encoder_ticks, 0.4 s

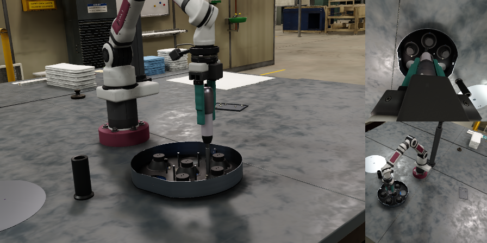R joints 6 35 84 -20 72 -38, 453 -48 165, 0 0 -100, 21 -98 0, 35. Camera 1169 -741 435, -73 63 -27, 66 75 -5
2117,2448,3004,1823,2864,1617,35

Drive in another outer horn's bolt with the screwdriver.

2121,2442,2976,1809,2906,1600,0
